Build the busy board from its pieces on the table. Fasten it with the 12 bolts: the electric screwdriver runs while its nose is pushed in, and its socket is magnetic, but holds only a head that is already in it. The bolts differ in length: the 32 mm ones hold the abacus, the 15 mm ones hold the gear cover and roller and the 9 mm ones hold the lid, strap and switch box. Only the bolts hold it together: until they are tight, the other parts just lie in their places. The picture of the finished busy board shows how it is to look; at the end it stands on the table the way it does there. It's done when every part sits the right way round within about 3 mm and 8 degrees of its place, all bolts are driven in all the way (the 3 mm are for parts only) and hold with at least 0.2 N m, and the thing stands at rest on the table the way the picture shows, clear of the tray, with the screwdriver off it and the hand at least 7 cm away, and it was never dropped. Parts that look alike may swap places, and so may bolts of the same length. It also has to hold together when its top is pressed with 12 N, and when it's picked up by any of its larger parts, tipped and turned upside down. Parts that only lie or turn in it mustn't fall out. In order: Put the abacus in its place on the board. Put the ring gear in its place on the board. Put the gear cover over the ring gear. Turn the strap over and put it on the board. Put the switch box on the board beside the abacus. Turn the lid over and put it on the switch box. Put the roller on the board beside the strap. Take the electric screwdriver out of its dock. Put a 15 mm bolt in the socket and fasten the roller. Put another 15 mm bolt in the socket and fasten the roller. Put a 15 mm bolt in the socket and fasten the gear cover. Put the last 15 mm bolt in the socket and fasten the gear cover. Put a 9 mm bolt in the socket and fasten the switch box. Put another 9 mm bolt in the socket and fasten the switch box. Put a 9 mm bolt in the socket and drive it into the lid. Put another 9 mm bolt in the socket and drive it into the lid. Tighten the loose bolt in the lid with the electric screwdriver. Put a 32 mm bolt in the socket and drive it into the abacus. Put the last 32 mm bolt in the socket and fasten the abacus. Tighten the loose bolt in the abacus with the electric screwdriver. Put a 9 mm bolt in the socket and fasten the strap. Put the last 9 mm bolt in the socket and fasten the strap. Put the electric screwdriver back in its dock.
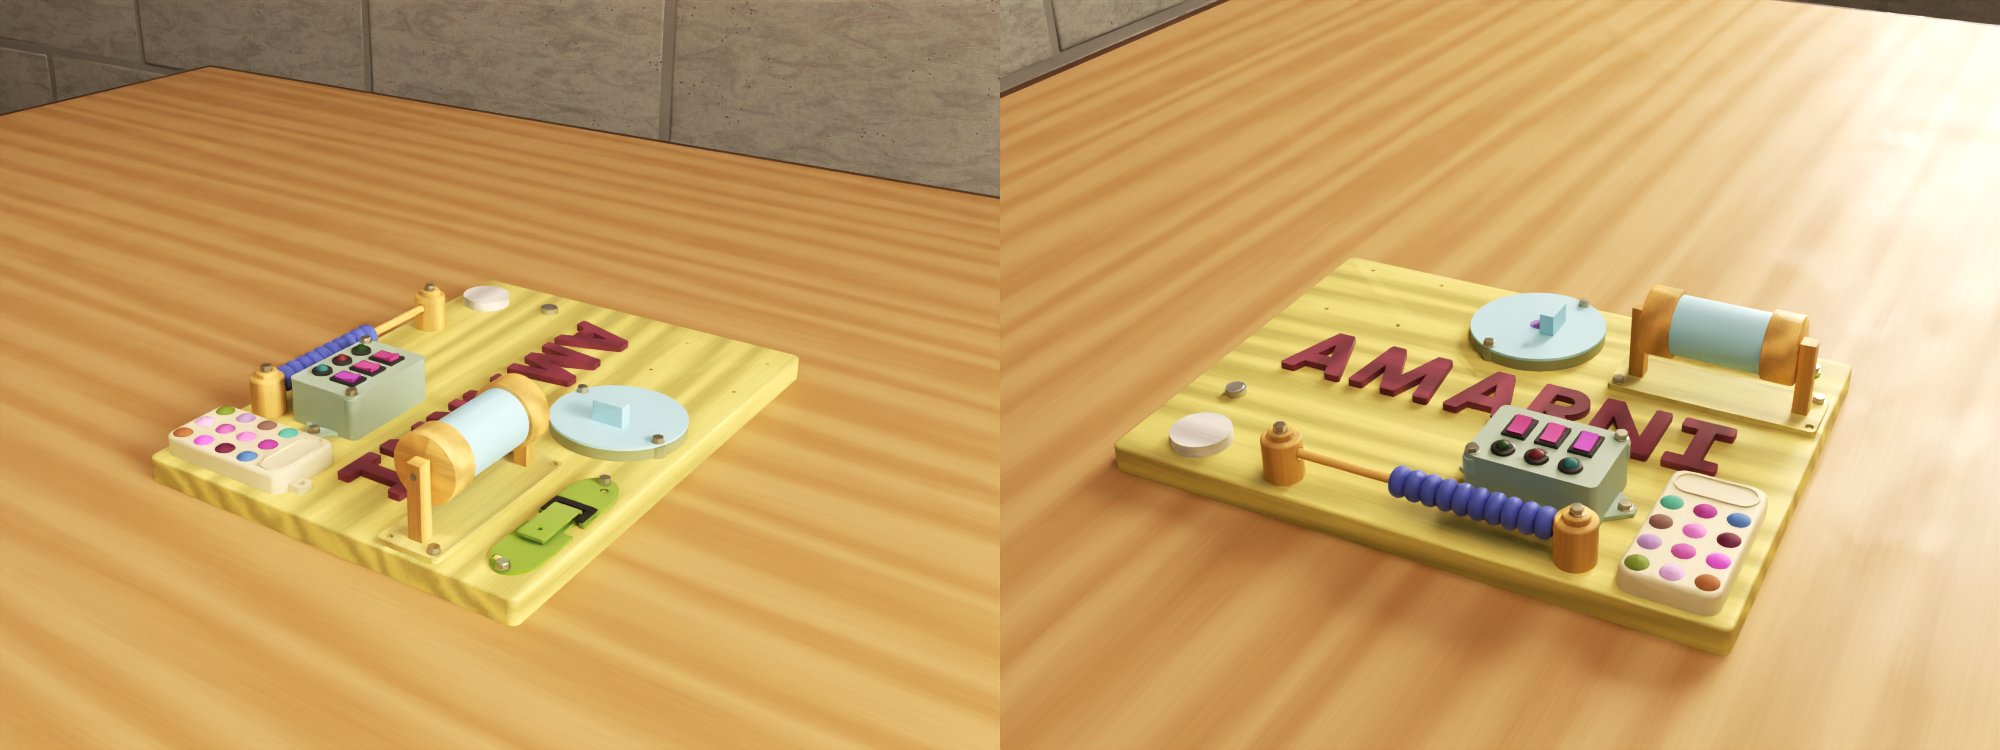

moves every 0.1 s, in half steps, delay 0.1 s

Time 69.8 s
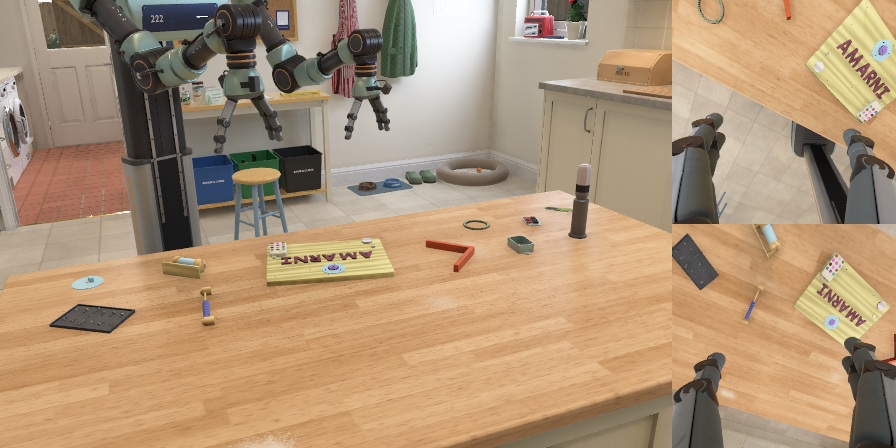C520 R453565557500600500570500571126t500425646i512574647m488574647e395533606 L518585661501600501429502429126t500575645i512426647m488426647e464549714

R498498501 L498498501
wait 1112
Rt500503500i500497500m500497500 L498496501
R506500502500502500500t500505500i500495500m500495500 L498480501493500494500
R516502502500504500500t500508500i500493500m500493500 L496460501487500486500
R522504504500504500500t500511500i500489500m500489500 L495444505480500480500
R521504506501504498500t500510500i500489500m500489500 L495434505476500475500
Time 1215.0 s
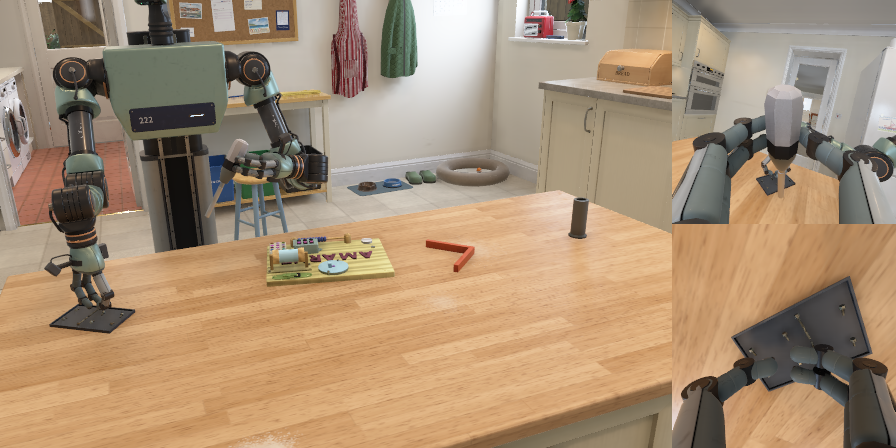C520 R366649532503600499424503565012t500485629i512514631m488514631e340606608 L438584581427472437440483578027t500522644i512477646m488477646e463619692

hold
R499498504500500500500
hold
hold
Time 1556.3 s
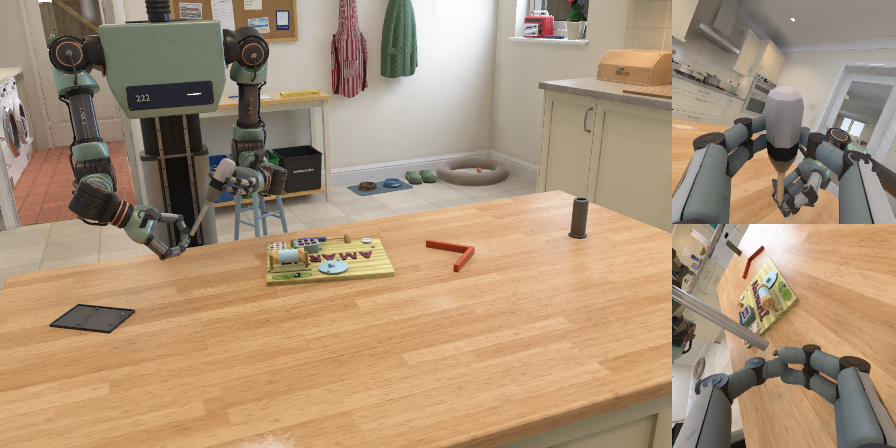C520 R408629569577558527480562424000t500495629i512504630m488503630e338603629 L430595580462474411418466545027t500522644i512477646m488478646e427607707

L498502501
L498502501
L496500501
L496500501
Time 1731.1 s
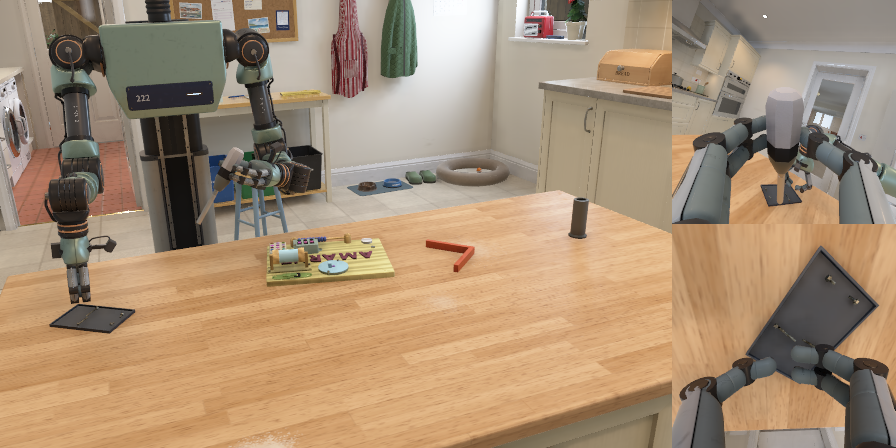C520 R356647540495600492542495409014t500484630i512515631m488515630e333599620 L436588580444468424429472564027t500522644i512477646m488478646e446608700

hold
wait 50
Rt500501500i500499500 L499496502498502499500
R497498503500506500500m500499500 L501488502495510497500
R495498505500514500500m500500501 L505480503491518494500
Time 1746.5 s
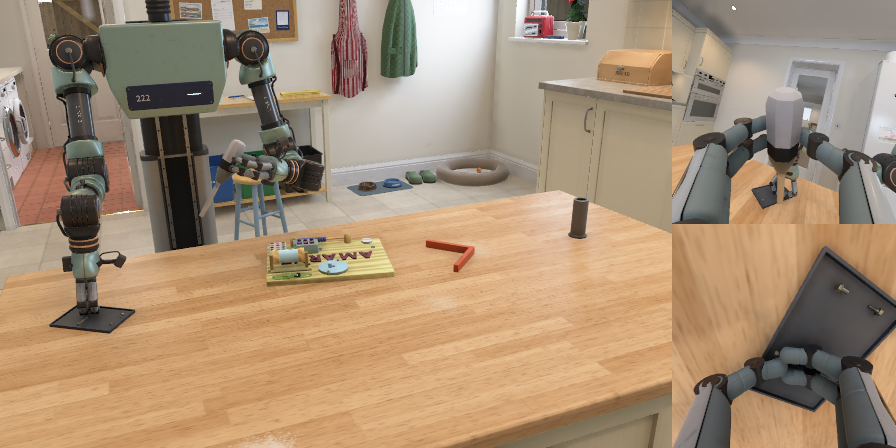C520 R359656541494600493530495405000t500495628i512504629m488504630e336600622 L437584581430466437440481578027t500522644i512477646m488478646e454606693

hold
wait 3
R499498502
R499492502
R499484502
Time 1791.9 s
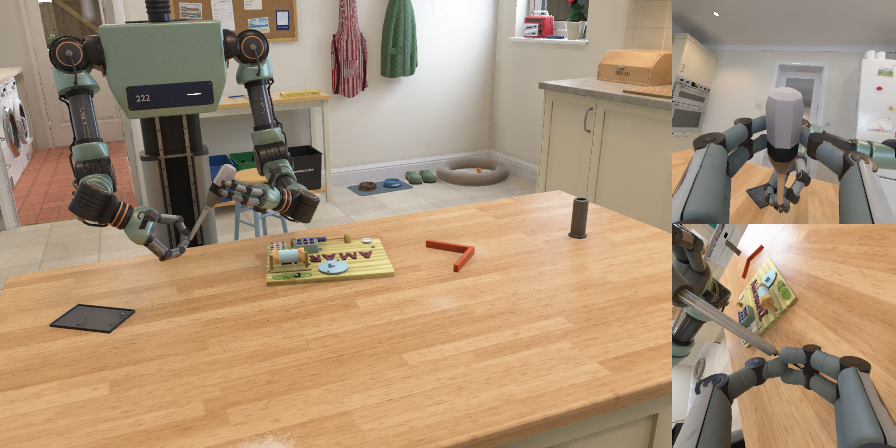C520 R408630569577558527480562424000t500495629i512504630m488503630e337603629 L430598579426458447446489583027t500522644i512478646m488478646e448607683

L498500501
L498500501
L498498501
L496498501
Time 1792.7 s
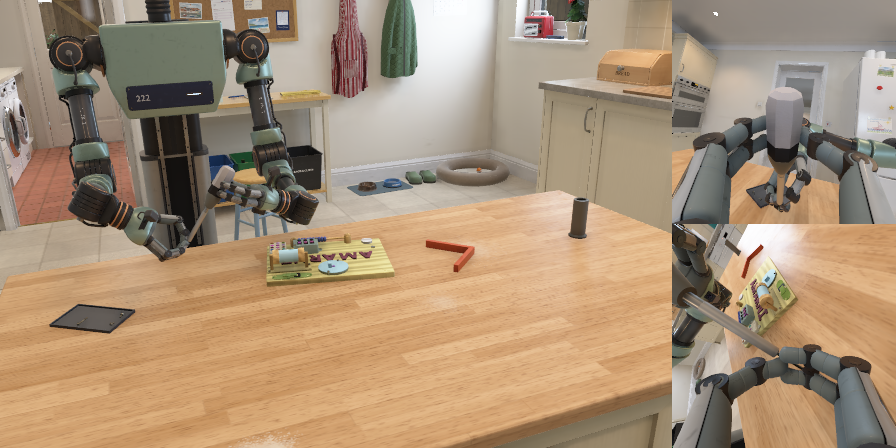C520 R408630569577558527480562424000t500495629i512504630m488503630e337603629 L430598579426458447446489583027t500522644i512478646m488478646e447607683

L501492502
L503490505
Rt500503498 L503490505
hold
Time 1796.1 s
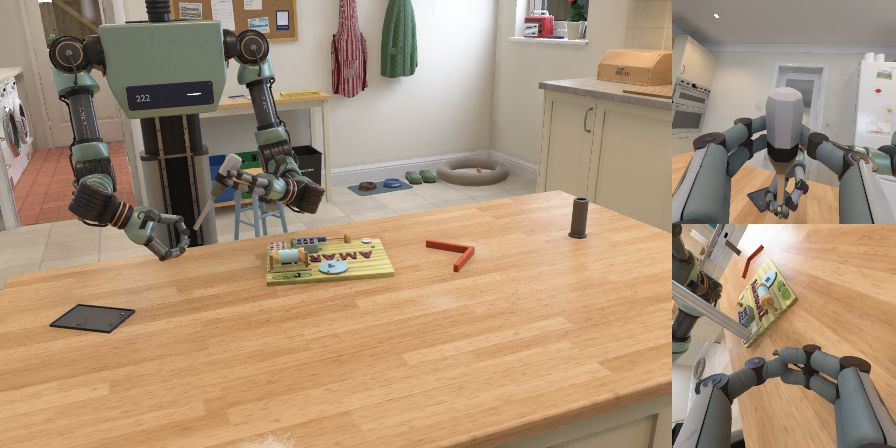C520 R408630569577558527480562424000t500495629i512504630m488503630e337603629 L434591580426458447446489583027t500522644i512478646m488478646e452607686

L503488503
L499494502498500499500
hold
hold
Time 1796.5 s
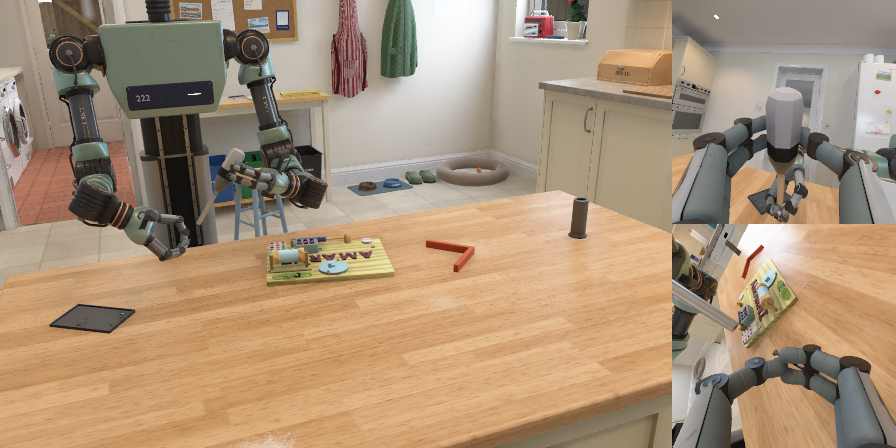C520 R408630569577558527480562424000t500495629i512504630m488503630e337603629 L436589581426458447446490583027t500522644i512478646m488478646e453606686

L498496501500500500500
hold
hold
hold
L499498504
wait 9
L498496501
hold
hold
hold
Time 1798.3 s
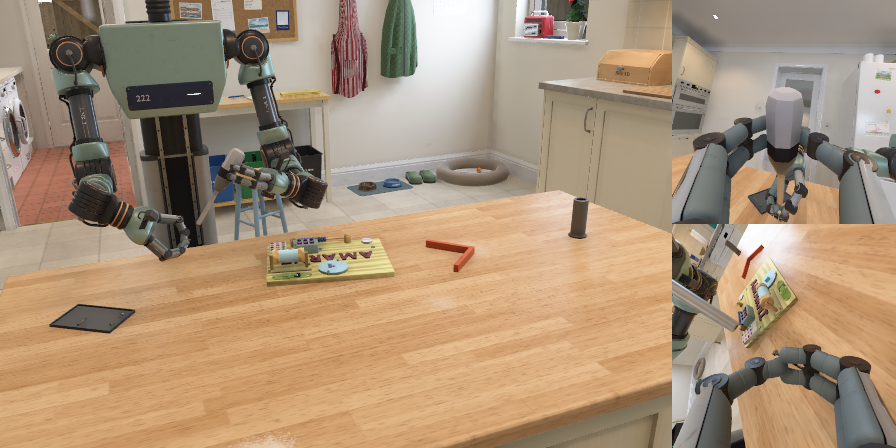C520 R408630569577558527480562424000t500495629i512504630m488503630e337603629 L436589581426459447446490583027t500522644i512478646m488478646e453606686

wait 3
R492502498498498501500
R480506490492490508500
R462512480483482518500
R444520470474476526500
R429526462471470532500
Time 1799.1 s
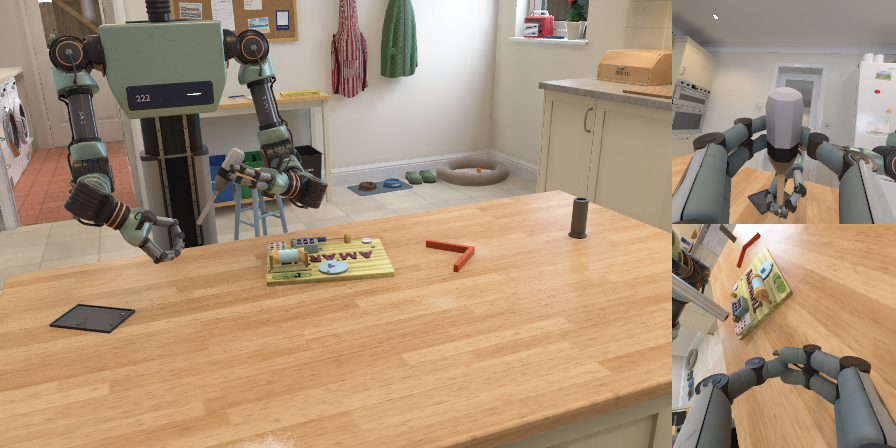C520 R404632567571564529482556419000t500495629i512504630m488503630e337602626 L436589581426459447446490583027t500522644i512478646m488478646e453606686

R423528461470466535500
R420528458467464537500
R422528460465464536500
R423528463465464538500
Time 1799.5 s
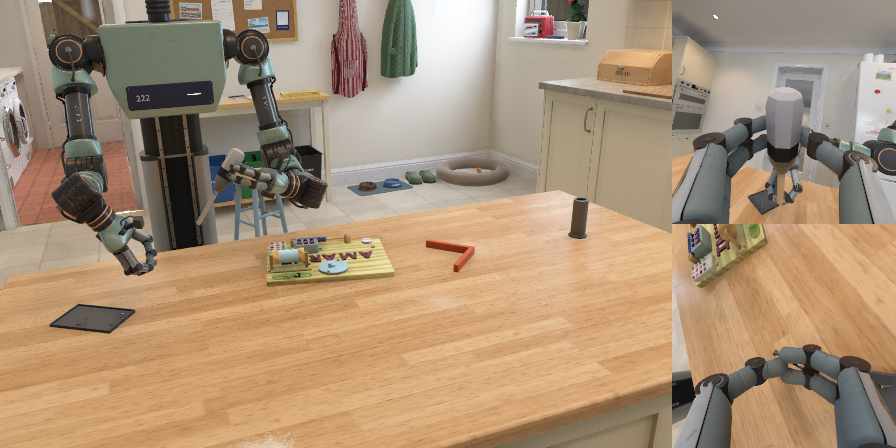C520 R387639558545586526492532406000t500495629i512504630m488503630e336599619 L436589581426459447446490583027t500522644i512478646m488478646e453606686

R421528462465464538500
R422528458467466537500
R423530457467466537500
R432530461470470533500
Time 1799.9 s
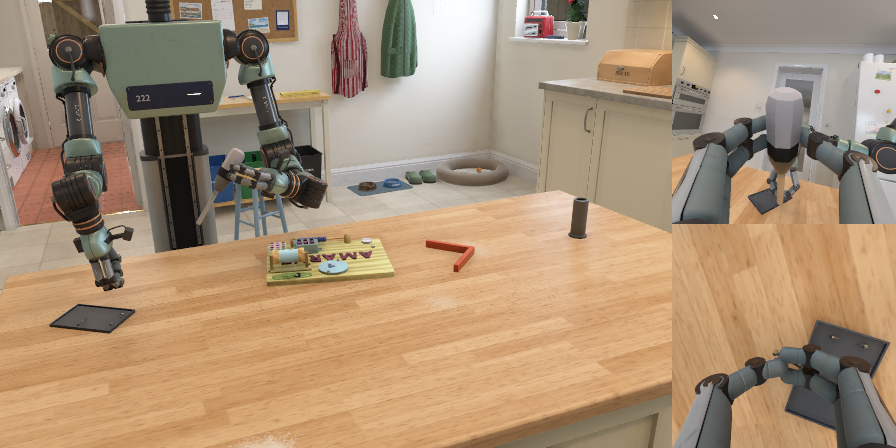C520 R370645548515598510513508401000t500495629i512504630m488503630e336598618 L436589581426459447446490583027t500522644i512478646m488478646e453606686

R451532474477478525500
R469532485486486515500
R486530496492494506500 L499496502
R496520501
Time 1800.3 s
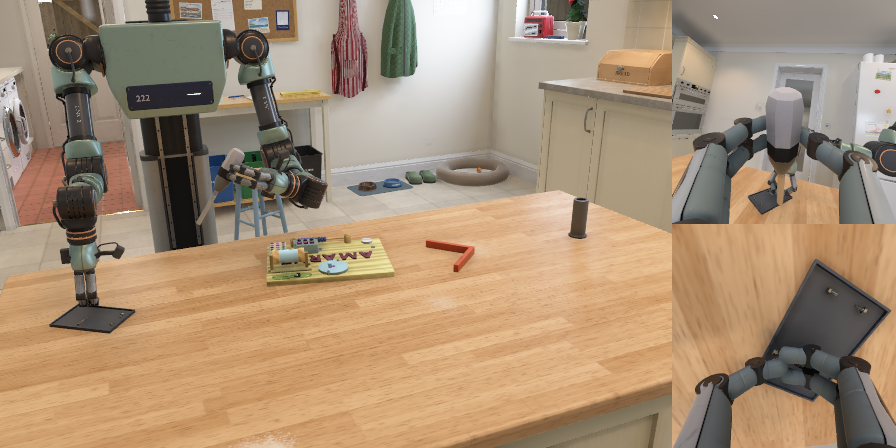C520 R359652542496600495530496405000t500495629i512504630m488503630e335600621 L436589581426459447446490583027t500522644i512478646m488478646e453606686

R501508502
R501500502
hold
hold
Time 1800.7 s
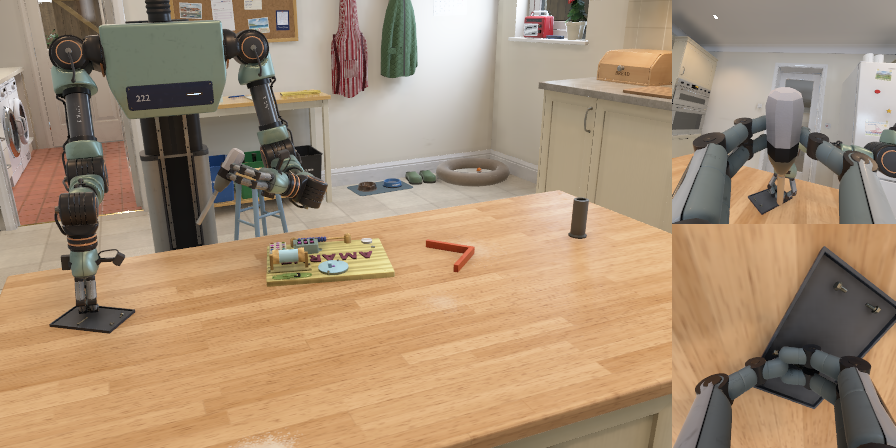C520 R359655542495600493530495405000t500495629i512504630m488503630e335600622 L436589581426459447446490583027t500522644i512478646m488478646e453606686

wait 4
R499502502
R499504502
R499504502
R499504502
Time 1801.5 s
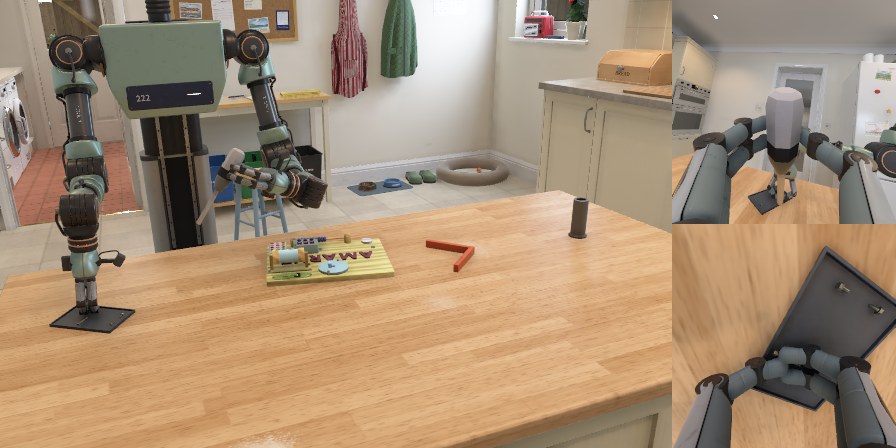C520 R359656542495600493530495405000t500495629i512504630m488503630e335600622 L436589581426459447446490583027t500522644i512478646m488478646e453606686

R499498502
hold
hold
hold
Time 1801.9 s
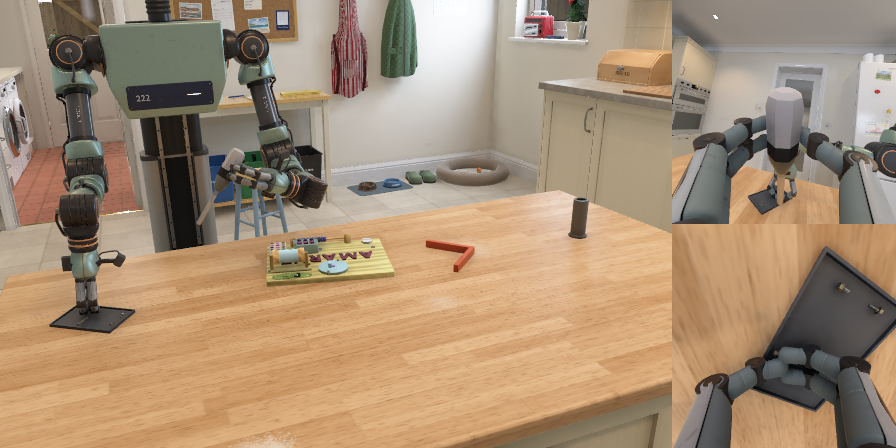C520 R359656542495600493530495405000t500495629i512503630m488503630e335600622 L436589581426459447446490583027t500522644i512478646m488478646e453606686

hold
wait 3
Rm500498499
Rt500499500i500501500m500501500
R498496501t500494501i500506501m500506501
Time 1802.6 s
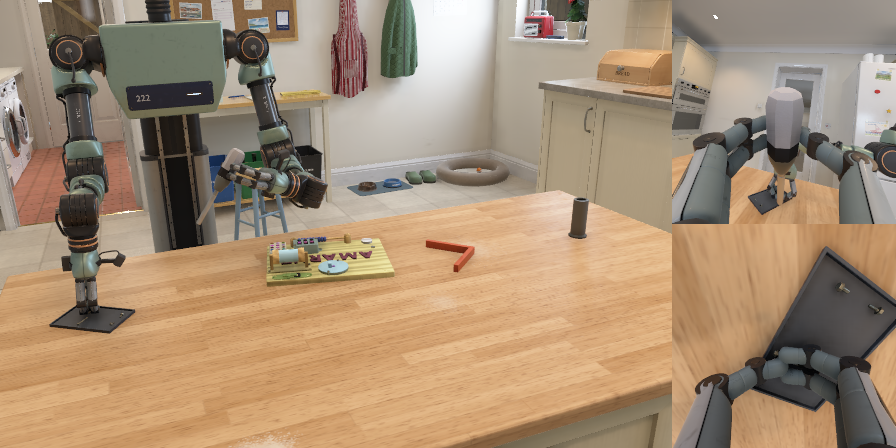C520 R359656542495600493530495405000t500495629i512503630m488503630e335600622 L436589581426459447446490583027t500522644i512478646m488478646e453606686

Rt500491501i500509501m500509501
Ri500509501
R499498502t500495500i500505500m500505500
hold
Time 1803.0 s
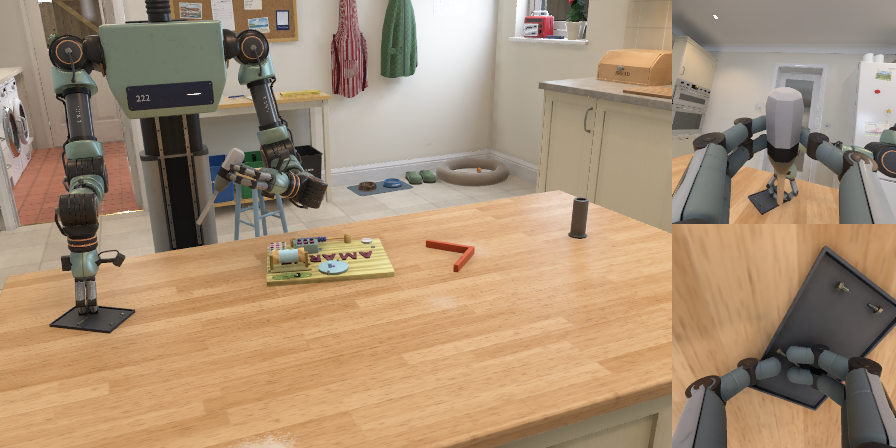C520 R359656542495600493530495405007t500488629i512512631m488511631e335600622 L436589581426459447446490583027t500522644i512478646m488478646e453606686

Rt500497501
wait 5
Rt500498502
hold
hold
hold
hold
R499498502
R499490502
R498480501t500496501i500501500m500501500
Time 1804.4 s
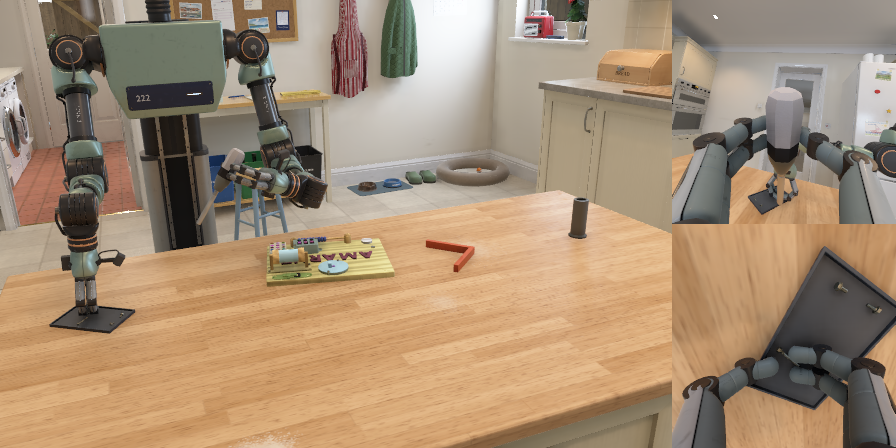C520 R359655542495600493530495405010t500486630i512513630m488513631e335600622 L436589581426459447446490583027t500522644i512478646m488478646e453606686

R490470499t500499500
R483466495t500499499i500502500m500502500
R481470495499500502500t500501499
R485476494
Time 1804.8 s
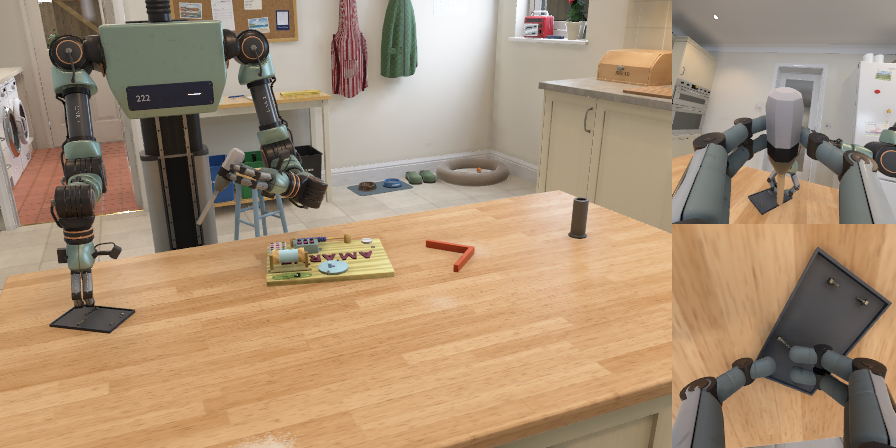C520 R357650541495600493530495405013t500483630i512514630m488514631e334600621 L436589581426459447446490583027t500522644i512478646m488478646e453606686

R492484498
hold
hold
hold
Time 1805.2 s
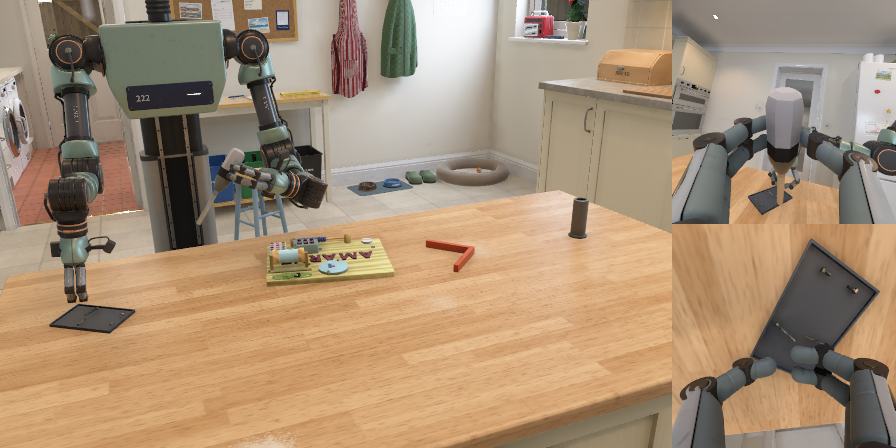C520 R355647540494600493530495405014t500484630i512515630m488515631e333600620 L436589581426459447446490583027t500522644i512478646m488478646e453606686

hold
hold
hold
hold
hold
hold
hold
R498498501
hold
hold
R499498502
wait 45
R499498502500502500500t500501500 L499494502
R497498503500510500500i500499500m500499500 L499486502506496500500
R495498503498520499500i500500501 L502476501513490499500
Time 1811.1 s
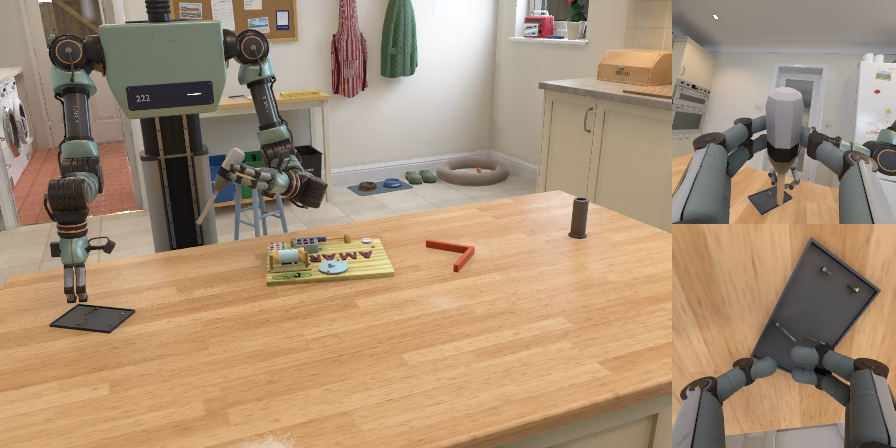C520 R355647540494600493529495404013t500484630i512515630m488515631e333600620 L436588581426459446446489583027t500522644i512478646m488478646e453606686

R495498505498526499500t500502498i500498499m500498499 L503472503513490499500
R497496505500524500500t500505497i500496498m500496498 L503476503511492499500
R498498501500514500500t500508496i500494497m500494497 L501484502506494500500
Rt500506497
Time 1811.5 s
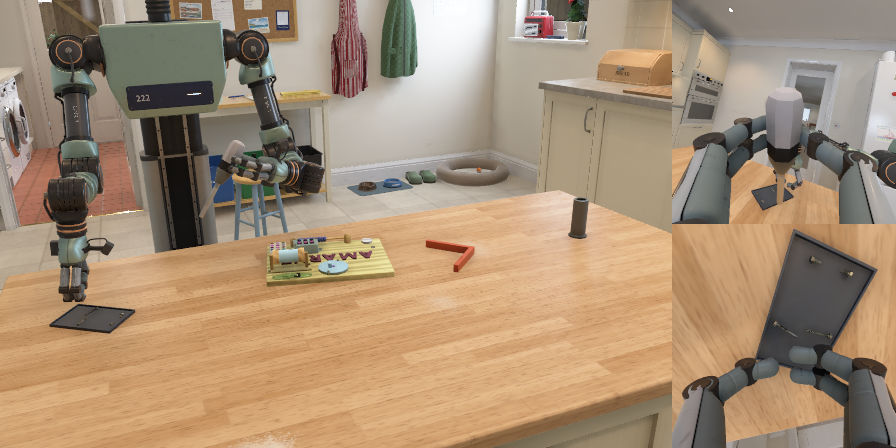C520 R354647541493600494512495401008t500488628i512512629m488512629e333600620 L437584581430465438440483578027t500522644i512478646m488478646e454606692

Rt500504499
Rt500495503i500503502m500503502
R499496504t500494504m500504503
hold
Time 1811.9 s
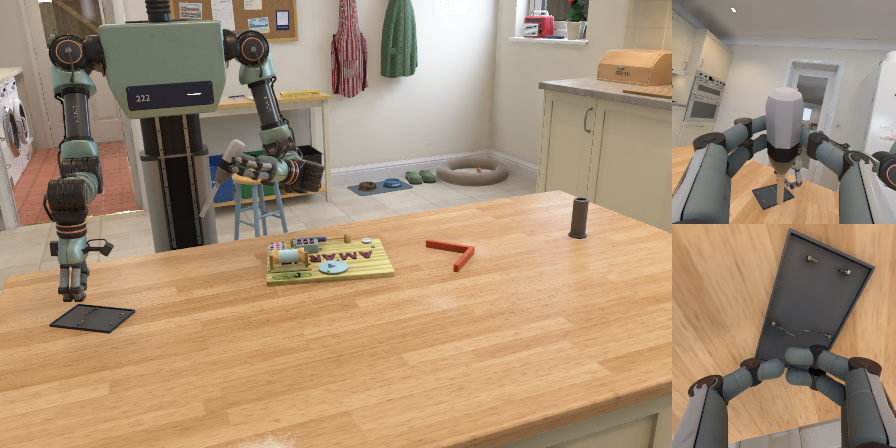C520 R354647540493600494512495401003t500490627i512510629m488510629e333600620 L437584580430465437439482577027t500522644i512478646m488478646e454606693

R499498502
hold
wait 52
Rt500501500i500499500m500499500
R503504503
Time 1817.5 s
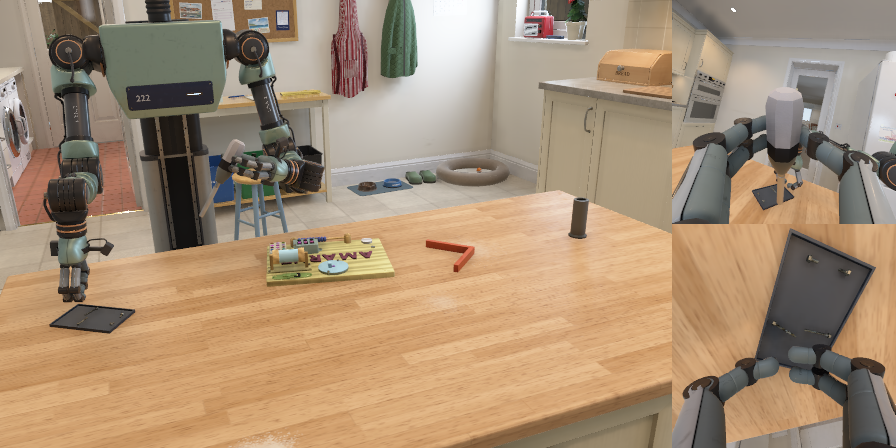C520 R354647541493600494512495401009t500486630i512512630m488512631e333600620 L437584581430465437439482578027t500522644i512478646m488478646e454606692

R510514503t500502500m500498500
R515524504t500502499m500499499
R519528505t500504498i500498499m500498498
R515524504t500501500i500499500m500499500
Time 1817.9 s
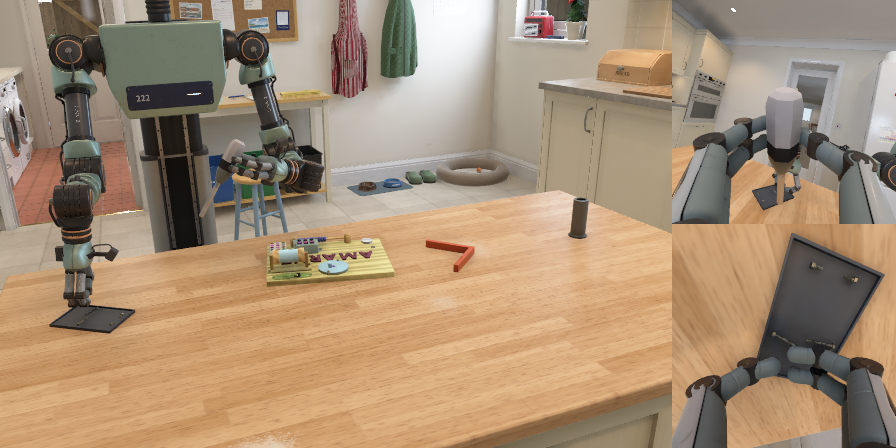C520 R357651541493600494512495401006t500488629i512511630m488511630e334600620 L437584581430465437439482578027t500522644i512478646m488478646e454606692

R506518502t500499501m500500501
R499510502i500500501
hold
R499500504
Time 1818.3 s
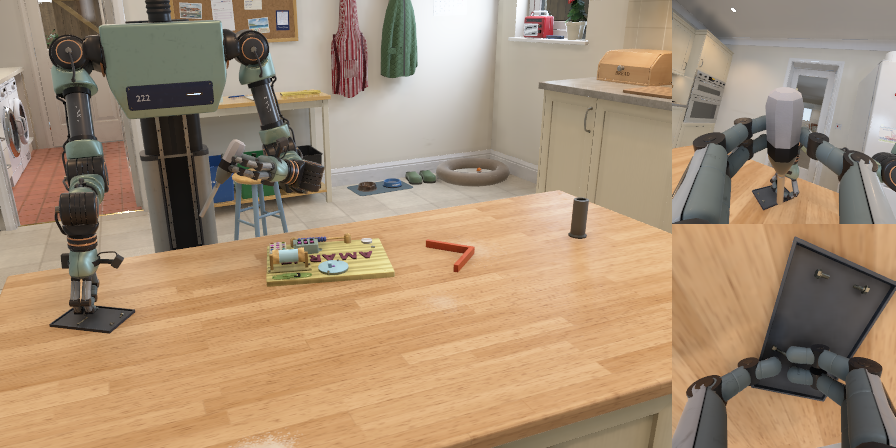C520 R358655541493600494512495401005t500488629i512511630m488510631e336599621 L437584581430465437439482578027t500522644i512478646m488478646e454606692

hold
R499498502
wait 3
R499500502
R499502502
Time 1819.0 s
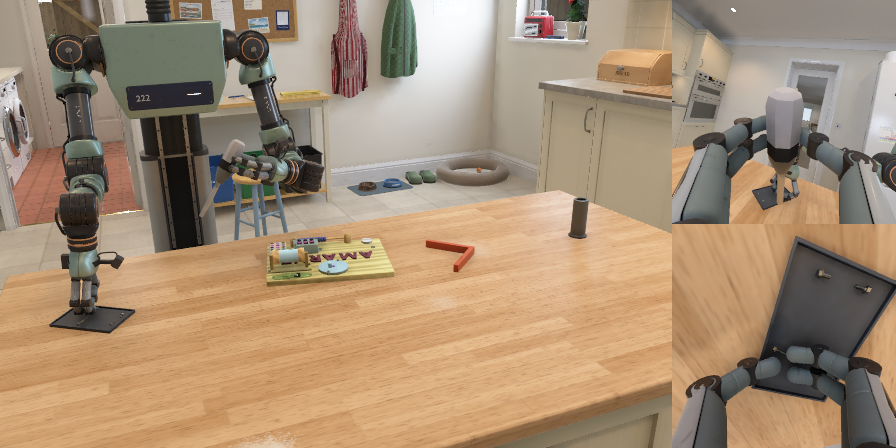C520 R358655541493600494512495401006t500488630i512511631m488510631e336600621 L437584581430465437439482578027t500522644i512478646m488478646e454606692

R499504502
R499504502
R499498502
hold
hold
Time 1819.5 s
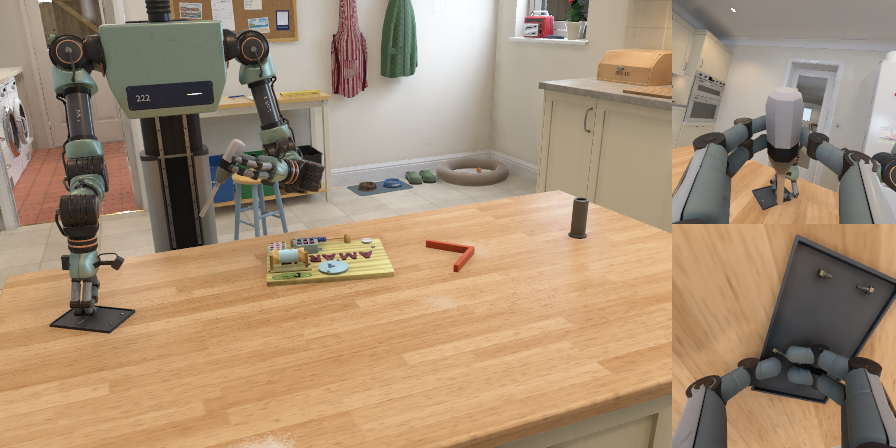C520 R358656541493600494512495401005t500489629i512511631m488510631e336599621 L437584581430465437439482578027t500522644i512478646m488478646e454606692

hold
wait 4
Rt500505500i500495500m500495500
R499500502
R499502502t500505500i500495500m500495500
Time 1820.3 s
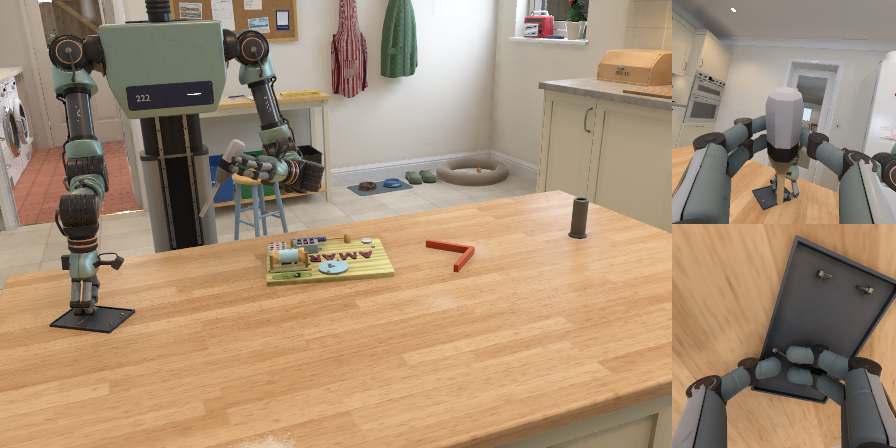C520 R358656541493600494512495401004t500489629i512510631m488510631e336599621 L437584581430465437439482578027t500522644i512478646m488478646e454606692

Rt500500499i500499499m500499499
R498500501t500502499i500498499m500498499
Rt500503498i500497498m500496498
hold
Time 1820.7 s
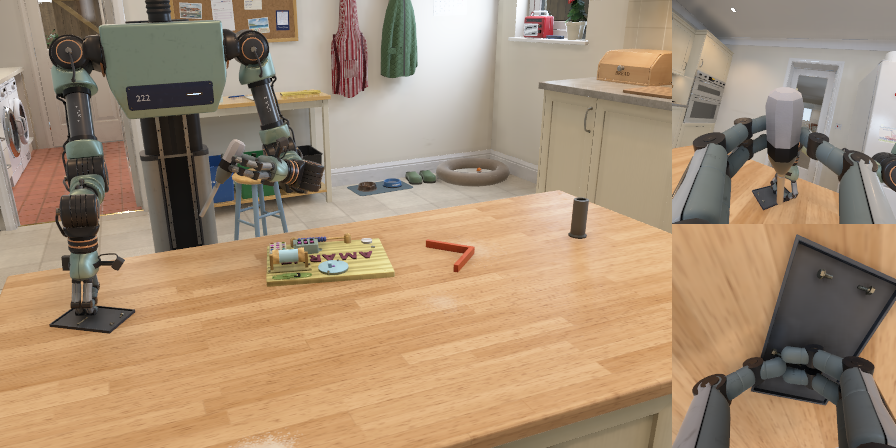C520 R358656541493600494512495401000t500493628i512506630m488506630e336599621 L437584581430465437439482578027t500522644i512478646m488478646e454606692

Rm500498499
Ri500499500
hold
hold
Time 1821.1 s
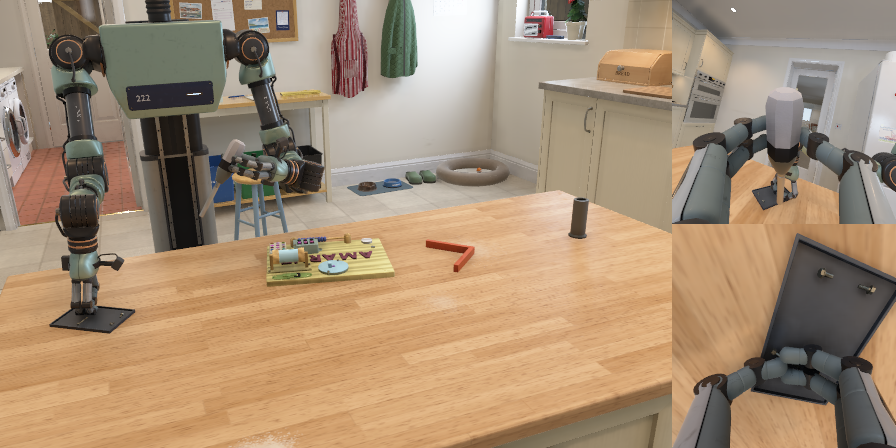C520 R358656541493600494512495401000t500494628i512504629m488504630e336600621 L437584581430465437439482578027t500522644i512478646m488478646e454606692

hold
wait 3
R499498502
R499492502
R499486502
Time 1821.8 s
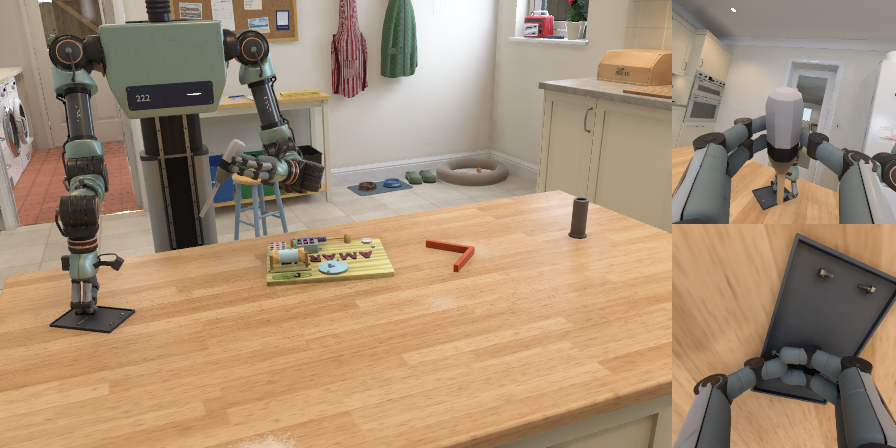C520 R358656541493600494512495401000t500494628i512504629m488504630e336600621 L437584581430465437439482578027t500522644i512478646m488478646e454606692

R499478502
R505470505501502496500
R522464512507508489500
R539466523515514481500i500498499
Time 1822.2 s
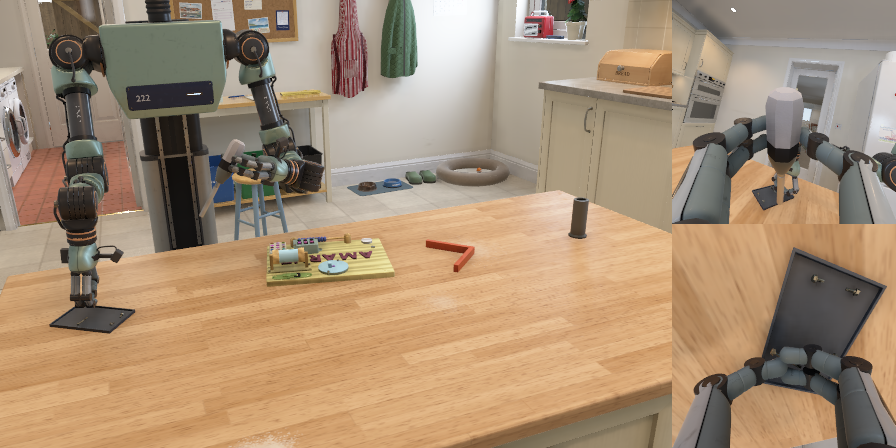C520 R359651542495600495510495401000t500495628i512504630m488504630e336600621 L437584581430465437439482578027t500522644i512478646m488478646e454606692

R561464535522520471500m500498499
R572466542526524464500t500503499
R575466543529526460500
R575466543530528458500
